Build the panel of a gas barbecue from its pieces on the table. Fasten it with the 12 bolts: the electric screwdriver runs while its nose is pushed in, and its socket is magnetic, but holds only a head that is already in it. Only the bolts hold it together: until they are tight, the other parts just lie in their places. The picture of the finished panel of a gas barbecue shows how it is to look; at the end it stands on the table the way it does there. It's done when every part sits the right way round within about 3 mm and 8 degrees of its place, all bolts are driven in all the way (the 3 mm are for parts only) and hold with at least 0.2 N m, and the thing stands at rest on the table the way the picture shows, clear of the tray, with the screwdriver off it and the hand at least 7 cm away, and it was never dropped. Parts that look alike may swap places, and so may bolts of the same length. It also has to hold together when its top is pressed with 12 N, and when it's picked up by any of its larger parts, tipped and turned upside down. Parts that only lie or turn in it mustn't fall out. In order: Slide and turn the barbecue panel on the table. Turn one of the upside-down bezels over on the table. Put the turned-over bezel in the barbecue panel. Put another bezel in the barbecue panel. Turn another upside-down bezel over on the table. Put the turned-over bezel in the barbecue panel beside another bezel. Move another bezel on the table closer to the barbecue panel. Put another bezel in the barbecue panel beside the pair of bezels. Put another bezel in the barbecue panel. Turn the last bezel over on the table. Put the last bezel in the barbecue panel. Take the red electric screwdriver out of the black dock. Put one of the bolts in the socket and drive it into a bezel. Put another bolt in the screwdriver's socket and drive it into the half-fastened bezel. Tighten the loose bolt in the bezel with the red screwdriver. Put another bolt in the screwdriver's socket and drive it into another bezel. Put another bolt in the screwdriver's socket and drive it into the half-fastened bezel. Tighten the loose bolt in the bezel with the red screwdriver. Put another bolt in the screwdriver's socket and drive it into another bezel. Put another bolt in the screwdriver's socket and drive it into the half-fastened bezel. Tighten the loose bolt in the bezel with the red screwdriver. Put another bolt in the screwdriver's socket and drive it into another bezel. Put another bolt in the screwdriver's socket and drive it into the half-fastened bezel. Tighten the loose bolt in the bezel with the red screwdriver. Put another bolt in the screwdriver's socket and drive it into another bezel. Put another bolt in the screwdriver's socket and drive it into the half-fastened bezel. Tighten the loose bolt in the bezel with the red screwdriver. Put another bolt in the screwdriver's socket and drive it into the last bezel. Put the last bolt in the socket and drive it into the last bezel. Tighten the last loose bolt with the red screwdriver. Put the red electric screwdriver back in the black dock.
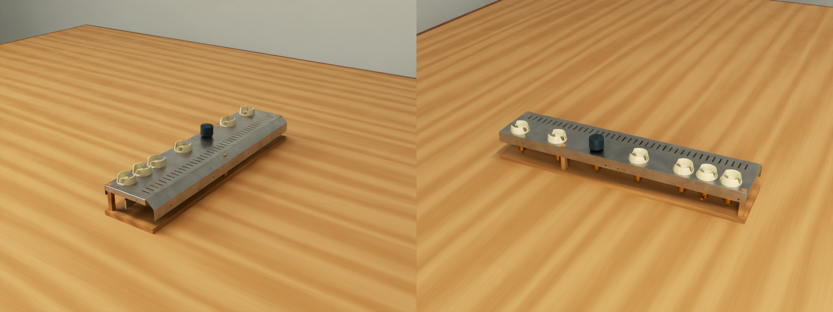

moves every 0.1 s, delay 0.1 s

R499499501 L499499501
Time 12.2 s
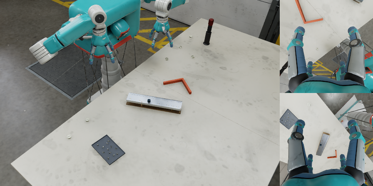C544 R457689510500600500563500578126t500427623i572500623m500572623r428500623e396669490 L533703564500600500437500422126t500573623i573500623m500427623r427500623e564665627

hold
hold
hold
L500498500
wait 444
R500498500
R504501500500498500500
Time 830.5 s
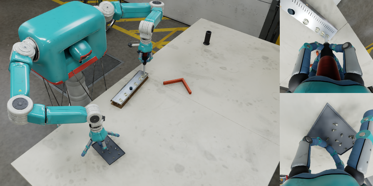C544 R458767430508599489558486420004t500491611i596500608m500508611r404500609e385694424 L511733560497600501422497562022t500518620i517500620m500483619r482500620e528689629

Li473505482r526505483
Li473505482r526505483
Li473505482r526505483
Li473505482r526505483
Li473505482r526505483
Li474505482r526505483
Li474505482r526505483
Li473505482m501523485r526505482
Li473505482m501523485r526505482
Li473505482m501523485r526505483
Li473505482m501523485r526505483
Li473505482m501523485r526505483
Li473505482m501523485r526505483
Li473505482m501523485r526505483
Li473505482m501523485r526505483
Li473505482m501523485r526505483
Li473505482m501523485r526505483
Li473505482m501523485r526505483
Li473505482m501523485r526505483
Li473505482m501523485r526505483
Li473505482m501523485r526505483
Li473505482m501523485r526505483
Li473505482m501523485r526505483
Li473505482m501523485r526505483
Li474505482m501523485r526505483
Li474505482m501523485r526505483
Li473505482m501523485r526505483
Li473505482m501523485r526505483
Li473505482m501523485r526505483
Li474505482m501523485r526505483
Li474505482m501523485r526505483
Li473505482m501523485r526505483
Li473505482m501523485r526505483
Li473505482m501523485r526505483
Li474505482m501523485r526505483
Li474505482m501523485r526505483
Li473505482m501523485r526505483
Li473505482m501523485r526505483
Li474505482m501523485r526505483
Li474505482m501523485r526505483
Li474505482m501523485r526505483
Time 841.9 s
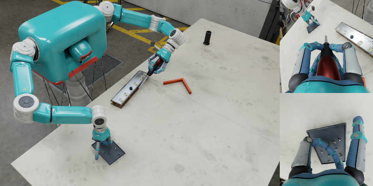C544 R459767435500600500597500476000t500494609i582500619m500505609r417500618e390693425 L520717516440563451428485568022t500518620i518500620m500483619r482500620e529701608

Rr503500502 Li474505482m501523485r526505483
Ri498500501r503500501 Li474505482m501523485r526505483
Ri498500501r501500500 Li474505482m501523485r526505483
Ri498500501 Li474505482m501523485r526505483
Rr502500501 Li474505482m501523485r526505483
Rr503500501 Li474505482m501523485r526505483
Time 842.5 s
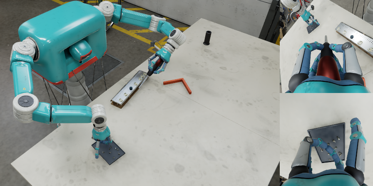C544 R459767435499600500597501476000t500494609i577500621m500505609r422500621e390692425 L520717516440563451428485568022t500518620i518500620m500483619r482500620e529701608

Ri499500500 Li474505482m501523485r526505483
Rr502500501 Li474505482m501523485r526505483
Ri499500500 Li474505482m501523485r526505483
Li474505482m501523485r526505483
Li474505482m501523485r526505483
Li474505482m501523485r526505483
Li474505482m501523485r526505483
Li474505482m501523485r526505483
R499498500 Li474505482m501523485r526505483
Li474505482m501523485r526505483
Li474505482m501523485r526505483
Li474505482m501523485r526505483
Li474505482m501523485r526505483
Li474505482m501523485r526505483
Li474505482m501523485r526505483
Li474505482m501523485r526505483
Li474505482m501523485r526505483
Li474505482m501523485r526505483
Li474505482m501523485r526505483
Li474505482m501523485r526505483
Li474505482m501523485r526505483
Li474505482m501523485r526505483
Li474505482m501523485r526505483
Li474505482m501523485r526505483
Li474505482m501523485r526505483
Li474505482m501523485r526505483
Li474505482m501523485r526505483
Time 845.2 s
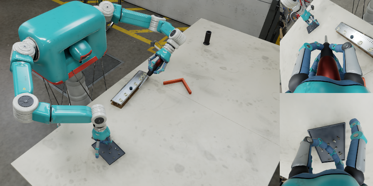C544 R459767435499600500597501476000t500494609i576500622m500505609r424500622e390692425 L520717516440563451428485568022t500518620i518500620m500483619r482500620e529701608

Li474505482m501523485r526505483
Li474505482m501523485r526505483
Li474505482m501523485r526505483
Li474505482m501523485r526505483
Li474505482m501523485r526505483
Li474505482m501523485r526505483
Li474505482m501523485r526505483
Li474505482m501523485r526505483
Li474505482m501523485r526505483
Li474505482m501523485r526505483
R501498503500501499500 Li474505482m501523485r526505483
R503496507501503498500 Li474505482m501523485r526505483
R506492513502505496500 L500498501i474505482m501523485r526505483
R511488520504509494500 Li474505482m501523485r526505483
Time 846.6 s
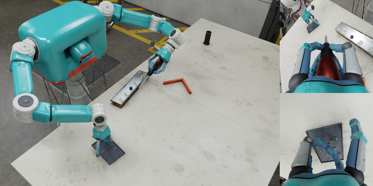C544 R460766437502600501596499473000t500494609i576500622m500505609r424500622e390692425 L520717516440563451428485568022t500518620i518500620m500483619r482500620e529701608

R515486528506513492500 L500497502i474505482m501523485r526505483
R517485535508515490500 L500497502i474505482m501523485r526505483
R519484538509517489500 Li474505482m501523485r526505483
R521485540510518489500e506503502 L500498501i474505482m501523485r526505483
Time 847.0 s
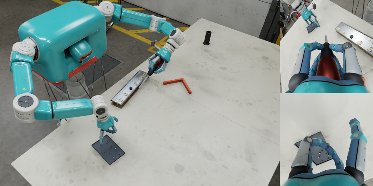C544 R467760450515598509588490453000t500494609i576500622m500505609r424500622e391693425 L520717516440563451428485568022t500518620i518500620m500483619r482500620e529701608

R522487541511518489500 L501498502i474505482m501523485r526505483
R521489542512518490500 Li474505482m501523485r526505483
R521490542513517490500 Li474505482m501523485r526505483
R522492543514517490500m500489491 L499497501i474505482m501523485r526505483
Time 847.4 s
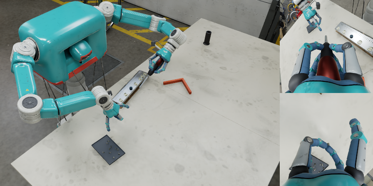C544 R478755468534592518570488430000t500494609i576500622m500505609r424500622e394695427 L521717516440563451428485568022t500518620i518500620m500483619r482500620e529701608

R522494541515516491500 Li474505482m501523485r526505483
R519495536514514492500 L500498502i474505482m501523485r526505483
R514496528511511494500 L500499501i474505482m501523485r526505483
R510497519507507496500 L499502500i474505482m501523485r526505483
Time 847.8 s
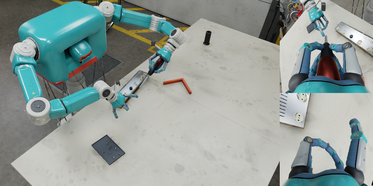C544 R487753485550582527551497414000t500494609i576500622m500505609r424500622e399704431 L521717517440563451428485568022t500518620i518500620m500483619r482500620e529701609

R505499511504504498500 L494507496i474505482m501523485r526505483
R502499505 L487513491i474505482m501523485r526505483
L483517488i474505482m501523485r526505483
R499498500 L482518487i474505482m501523485r526505483e497508493
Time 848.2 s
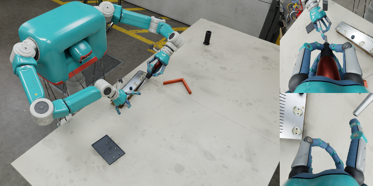C544 R490753489554579529547501412000t500494609i576500622m500505609r424500622e401707433 L518722514440563451428485568022t500518620i518500620m500483619r482500620e528703608

L485514488i474505482m501523485r526505483
L489509491i474505482m501523485r526505483
L494505495i474505482m501523485r526505483
Li474505482m501523485r526505483
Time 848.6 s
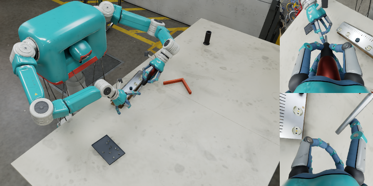C544 R489753489554579529547500412000t500494609i576500622m500505609r424500622e401707434 L512728509440563451428485568022t500518620i518500620m500483619r482500620e527706604

L499498500i474504482m501523485r526505483
Li474504482m501523485r526505483
Li474504482m501523485r526505483
Li474504482m501523485r526505483
Li474504482m501523485r526505483
Li474504482m501523485r526505483
Li474504482m501523485r526505483
Li474504482m501523485r526505483
Li474504482m501523485r526505483
Li474504482m501523485r526505483
Li474504482m501523485r526505483
Li474504482m501523485r526505483
Li474504482m501523485r526505483
Li474504482m501523485r526505483
Li474504482m501523485r526505483
Li474504482m501523485r526505483
Li474504482m501523485r526505483
Li474504482m501523485r526505483
Li474504482m501523485r526505483
Li474504482m501523485r526505483
Li474504482m501523485r526505483
Lt500481488i474504482m501523485r526505483
Li474504482m501523485r526505483
Li474504482m501523485r526505483
Li474504482m501523485r526505483
Li474504482m501523485r526505483
Li474504482m501523485r526504483
Li474504482m501523485r526504483
Li474504482m501523485r526504483
Li474504482m501523485r526504483
Li474504483m501523485r526504483
Li474504483m501523485r526504483
Li474504482m501523485r526504483
Li474504482m501523485r526504483
Li474504483m501523485r526504483
Li474504483m501523485r526504483
Li474504483m501523485r526504483
Li474504482m501523485r526504483
Li474504482m501523485r526504483
Li474504483m501523485r526504483
Li474504483m501523485r526504483
Li474504483m501523485r526504483
Li474504483m501523485r526504483
Li474504483m501523485r526504483
Li474504483m501523485r526504483
Li474504483m501523485r526504483
Li474504483m501523485r526504483
Li474504483m501523485r526504483
Li474504483m501523485r526504483
Li474504483m501523485r526504483
Li474504483m501523485r526504483
Li474504483m501523485r526504483
Li474504483m501523485r526504483
Li474504483m501523485r526504483
Li474504483m501523485r526504483
Li474504483m501523485r526504483
Li474504483m501523485r526504483
Li474504483m501523485r526504483
L499498501i474504483m501523485r526504483
L497499499i474504483m501523485r526504483
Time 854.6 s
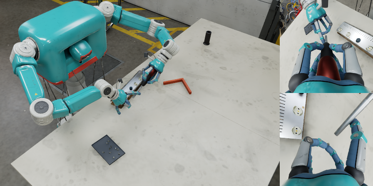C544 R489753489554579529547500412000t500494609i576500622m500505609r424500622e401707433 L512728508440563451428485568022t500518620i518500620m500483619r482500620e527707604

L495500497i474504483m501523485r526504483
L492502494i474504483m501523485r526504483
L491503493i474504483m501523485r526504483
L492503495i474504483m501523485r526504483
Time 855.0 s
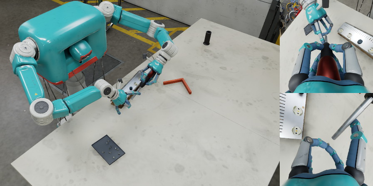C544 R489753489554579529547500412000t500494609i576500622m500505609r424500622e401707433 L510730506440563451428485568022t500518620i518500620m500483619r482500620e527708603

L495502497i474504483m501523485r526504483
Li474504483m501523485r526504483
Li474504483m501523485r526504483
Li474504483m501523485r526504483
Li474504483m501523485r526504483
Li474504483m501523485r526504483
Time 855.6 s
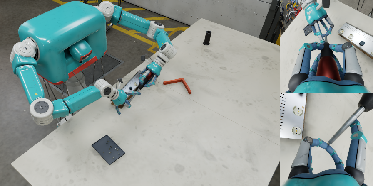C544 R489753489554579529547500412000t500494609i576500622m500505609r424500622e401707433 L508731505440563451428485568022t500518620i518500620m500483619r482500620e526709601

Li474504483m501523485r526504483
Li474504483m501523485r526504483
Li474504483m501524485r526504483
Li474504483m501524485r526504483
Li474504483m501523485r526504483
Li474504483m501524485r526504483
Li474504483m501524485r526504483
Li474504483m501524485r526504483
Li474504483m501524485r526504483
Li474504483m501524485r526504483
Li474504483m501524485r526504483
Li474504483m501524485r526504483
L498499500t500481489i474504483m501524485r526504483
L497500500i474504483m501524485r526504483
L497501499i474504483m501524485r526504483
L496501498i474504483m501524485r526504483
L496501498i474504483m501524485r526504483
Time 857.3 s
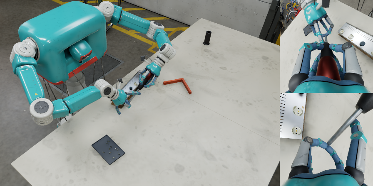C544 R489753489554579529547500412000t500494609i576500622m500505609r424500622e401707433 L508732505440563451428485568022t500518620i518500620m500483619r482500620e526709601

Rt500506496 L496501499i474504483m501524485r526504483
L497501499i474504483m501524485r526504483
L498500499i474504483m501524485r526504483
Rt500506495 L499499499508491506500i474504483m501524485r526504483
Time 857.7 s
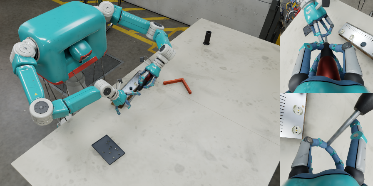C544 R489753489553580528547500412000t500494610i576500622m500505610r424500622e400707433 L507733504440563451428485568022t500518620i517500620m500483619r482500620e526709601

L499499499520478517500i474504483m501524485r526504483
R500496502 L498499499527470524500i474504483m501524485r526504483
L498499499529468526500i474504483m501524485r526504483
L498499500529467526500i474504483m501524485r526504483
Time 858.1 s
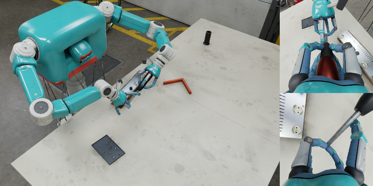C544 R489753488553580528547500411000t500494609i576500622m500505610r424500622e400707433 L507733504440563450420455539022t500518620i517500620m500483619r482500620e526708601

L498499500529467525500i474504483m501524485r526504483
L498499500522475519500i474504482m501524484r526504483
Rm500489490 L498498500510488509500i474504482m501524484r526504483
Li474504482m501524484r526504483
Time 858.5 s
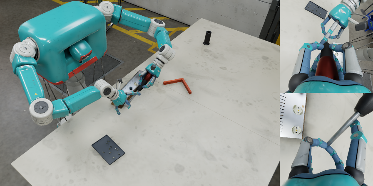C544 R489753488553580528547500412000t500494609i576500622m500505610r424500622e400707433 L507733503441562449437425481022t500518620i518500620m500483619r482500620e527705602

Li474504482m501524484r526504483
L499499500i474504482m501524484r526504483
Li474504482m501524484r526504483
Li474504482m501524484r526504483
L498499500496504497500i474504482m501524484r526504483
L498499500488513490500i474504482m501524484r526504483
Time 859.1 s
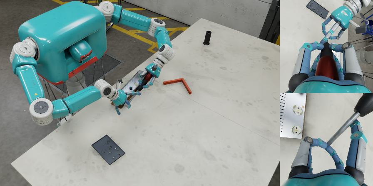C544 R489753488553580529547500412000t500494609i576500622m500505609r424500622e400707433 L507733504441562449439424478022t500518620i518500620m500483619r482500620e527705602

L498499500485516487500i474504482m501524484r526504483
L499499500490510491500i474504482m501524484r526504483
Li474504482m501524484r526504483
Li474504482m501524484r526504483
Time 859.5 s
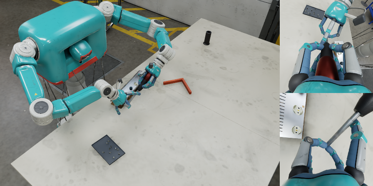C544 R489753488553580529547500412000t500494610i576500622m500505609r424500622e400707433 L507733504441562449427431501022t500518620i518500620m500483619r482500620e527706602

Li474504482m501524484r526504483
Li474504482m501524484r526504483
Li474504482m501524484r526504483
R500498502t500504496m500492493 Li474504482m501524484r526504483
Rt500501499m500497498 Li474504482m501524484r526504483
Rt500499500m500501500 Li474504482m501524484r526504483
Rt500498500m500502500 Li474504482m501524484r526504483
Rt500496500m500504500 Li474504482m501524484r526504483
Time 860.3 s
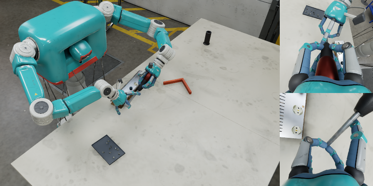C544 R489753489554580529547500412000t500493609i576500622m500506610r424500622e400707433 L507733504441562449427432502022t500518620i518500620m500483619r482500620e527706602

Li474504482m501524484r526504483
Li474504482m501524484r526504483
Li474504482m501524484r526504483
L499498500i474504482m501524484r526504483
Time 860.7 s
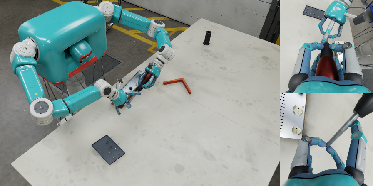C544 R489753489554579529547500412006t500490610i576500622m500509609r424500622e400707433 L507733503441562449427432502022t500518620i518500620m500483619r482500620e527706602

L500497501t500482489i474504482m501524484r526504483
Rt500501500 L501496502i474504482m501524484r526504483
L505492504i474504482m501524484r526504483
L508488507i474504482m501524484r526504483
L510485510i474504482m501524484r526504483
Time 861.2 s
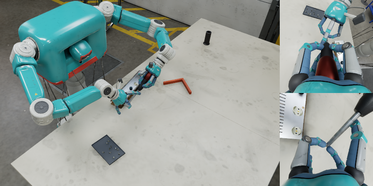C544 R489753489554579529547500412006t500490609i576500621m500510609r424500622e401707434 L508732504441562449427432502022t500518620i518500620m500483619r482500620e527706602

L510485510i474504482m501524484r526504483
L506490506i474504482m501524484r526504483
L501495502i474504482m501524484r526504483
Li474504482m501524484r526504483
